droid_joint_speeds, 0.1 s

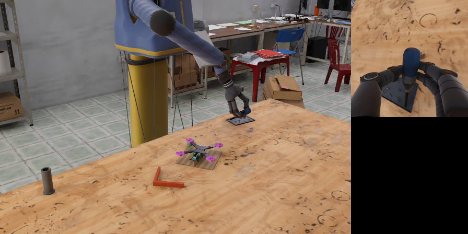R joints 89 30 -124 113 -32 -35 -109, 737 -23 90, 44 27 -85, 1 -95 -30, 24, tips 0 -24 176, 15 22 177, -15 24 178. Torso joints 815. Base. Camera 1926 -1694 893, -67 64 -38, 69 72 0

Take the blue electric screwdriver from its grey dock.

[-0.01, 0.00, 0.01, -0.05, -0.03, 0.12, 0.02, 0.94, 0.000, 0.000, 0.000, 0.000, 0.000, 0.000, 0.000, 0.000, 0.000, 0.000, 0.000, 0.000, 0.00]
